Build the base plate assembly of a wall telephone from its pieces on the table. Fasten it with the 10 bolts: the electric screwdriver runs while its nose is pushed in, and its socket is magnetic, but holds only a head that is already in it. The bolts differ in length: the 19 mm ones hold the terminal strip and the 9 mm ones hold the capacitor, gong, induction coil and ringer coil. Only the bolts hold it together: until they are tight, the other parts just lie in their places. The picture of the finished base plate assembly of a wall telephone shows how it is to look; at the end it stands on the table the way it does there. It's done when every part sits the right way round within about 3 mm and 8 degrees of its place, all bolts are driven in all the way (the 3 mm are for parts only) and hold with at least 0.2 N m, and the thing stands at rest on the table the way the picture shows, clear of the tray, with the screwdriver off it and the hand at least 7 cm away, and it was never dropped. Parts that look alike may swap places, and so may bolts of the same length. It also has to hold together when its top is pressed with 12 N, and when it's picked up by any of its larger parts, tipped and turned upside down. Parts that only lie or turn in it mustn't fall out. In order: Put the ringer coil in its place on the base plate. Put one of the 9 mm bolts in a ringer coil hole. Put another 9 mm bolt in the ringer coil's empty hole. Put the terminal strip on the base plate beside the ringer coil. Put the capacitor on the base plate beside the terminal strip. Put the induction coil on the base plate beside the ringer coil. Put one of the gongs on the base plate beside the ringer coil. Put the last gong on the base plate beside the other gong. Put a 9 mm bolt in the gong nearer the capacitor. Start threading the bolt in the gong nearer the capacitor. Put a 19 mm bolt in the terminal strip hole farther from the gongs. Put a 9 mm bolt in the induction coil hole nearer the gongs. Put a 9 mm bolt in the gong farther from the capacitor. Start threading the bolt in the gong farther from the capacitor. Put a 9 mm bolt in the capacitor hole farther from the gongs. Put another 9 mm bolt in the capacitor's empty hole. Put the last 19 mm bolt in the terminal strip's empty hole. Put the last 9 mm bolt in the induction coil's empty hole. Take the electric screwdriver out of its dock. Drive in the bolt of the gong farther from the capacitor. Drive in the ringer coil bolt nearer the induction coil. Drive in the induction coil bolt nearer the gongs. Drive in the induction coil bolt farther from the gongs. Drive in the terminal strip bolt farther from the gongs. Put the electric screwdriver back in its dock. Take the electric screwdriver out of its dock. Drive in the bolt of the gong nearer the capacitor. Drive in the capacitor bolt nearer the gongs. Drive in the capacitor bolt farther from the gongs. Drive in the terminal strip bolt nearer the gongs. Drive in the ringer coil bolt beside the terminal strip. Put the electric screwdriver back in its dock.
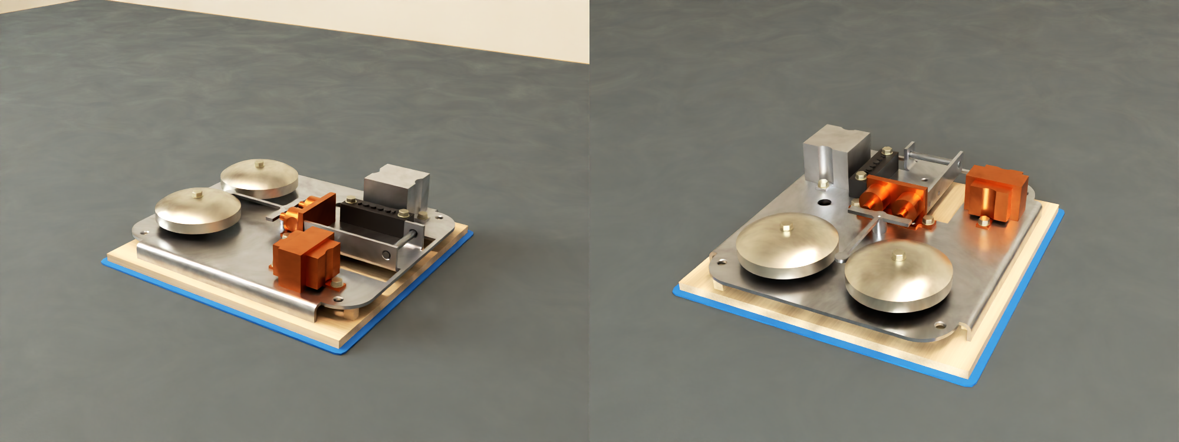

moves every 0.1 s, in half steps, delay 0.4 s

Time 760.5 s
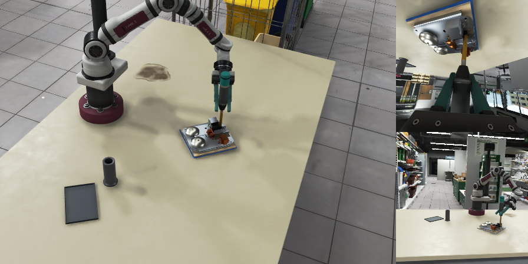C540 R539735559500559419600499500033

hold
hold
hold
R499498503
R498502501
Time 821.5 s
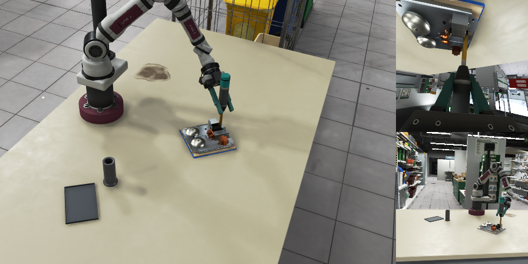C540 R543737560536558427590500544033

hold
hold
hold
hold
hold
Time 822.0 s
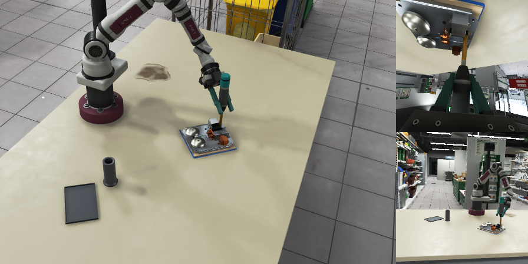C540 R543737560536558427590500544033

hold
hold
hold
hold
hold
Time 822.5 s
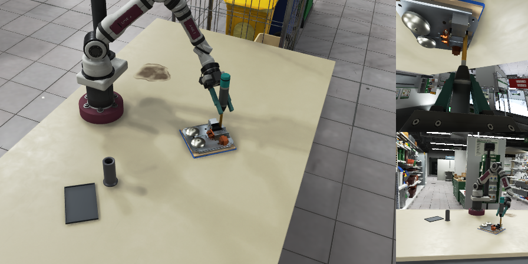C540 R543737560536558427590500543033

hold
hold
hold
hold
hold
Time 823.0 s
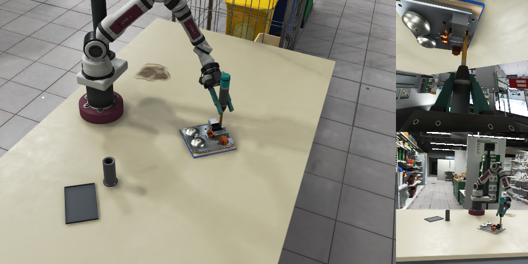C540 R543737560536558427590500543033

hold
hold
hold
hold
hold
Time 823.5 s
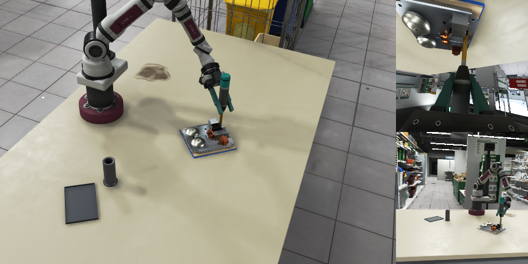C540 R543737560536558427590500543033

hold
hold
hold
hold
hold
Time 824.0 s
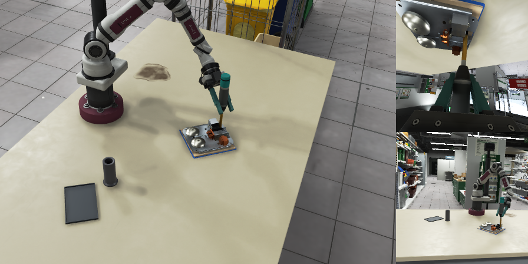C540 R543737560536558427590500543033

hold
hold
hold
hold
hold
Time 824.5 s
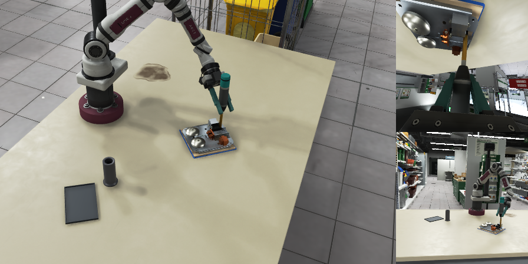C540 R543737560536558426590500544033

hold
hold
hold
hold
hold
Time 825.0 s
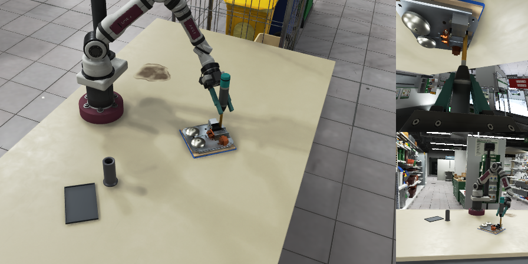C540 R543737560536558427590500544033

hold
R498502501
R499502503498500501500
R500502504496500502500
R500502504
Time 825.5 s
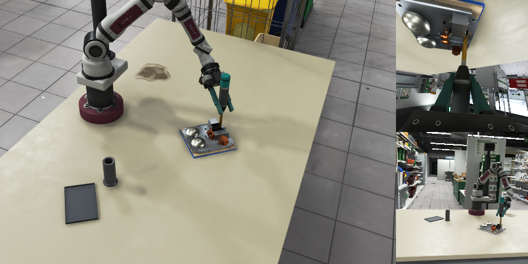C540 R543737560536558427590500543033

R500502504498500501500
hold
hold
hold
hold
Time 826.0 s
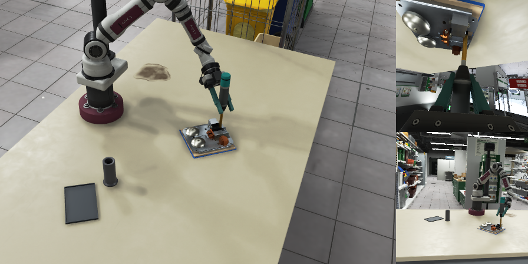C540 R543737561535556425590501543033

hold
hold
hold
hold
hold
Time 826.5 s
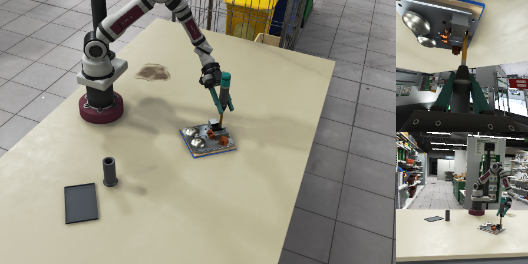C540 R543737561535556425590502543033

hold
hold
R499502503500500500515
R499502503500500500507
hold
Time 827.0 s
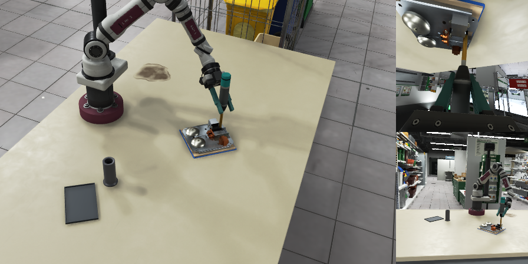C540 R543737561535556425590502543033

hold
hold
hold
hold
hold
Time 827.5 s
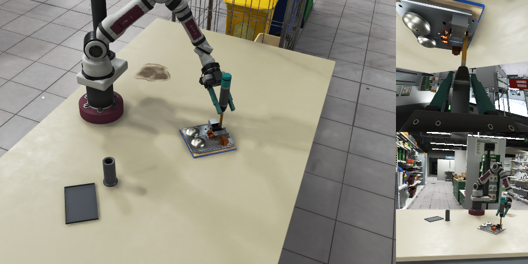C540 R543737561535556425590502543040

hold
hold
hold
hold
hold
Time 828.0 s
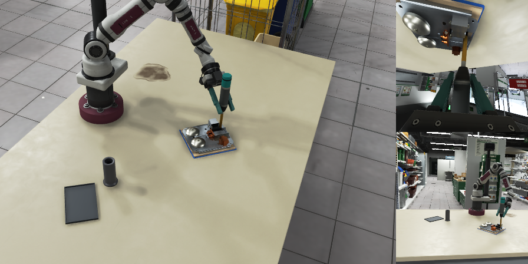C540 R543737561535556425590502543040

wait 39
R500502500500500500504
R501504497499502498500
R501508497
R501516497499502498500
R500524496497504499500
R502526495497506499500
R504528494497506499500
R501532493497506499500
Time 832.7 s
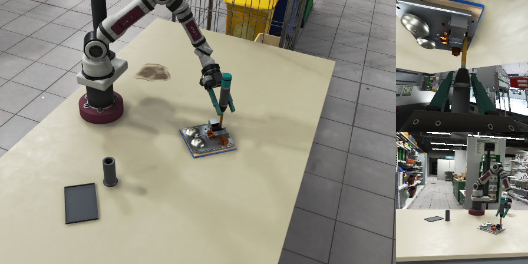C540 R543738561535555424591501542044

R500532491497506499500
R500530491497506497500
R501530493497504497500
R501528493
R501522493500502500490
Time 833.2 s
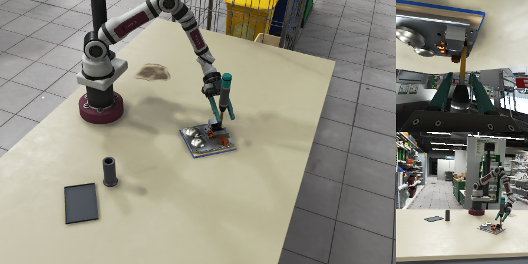C540 R544746559531553421593501537044

R499520494
R500516496500500500480
R502510499
R500506500
hold
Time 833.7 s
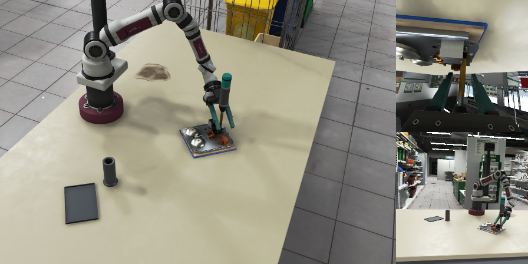C540 R544754557528551419594501533041

hold
hold
hold
hold
hold
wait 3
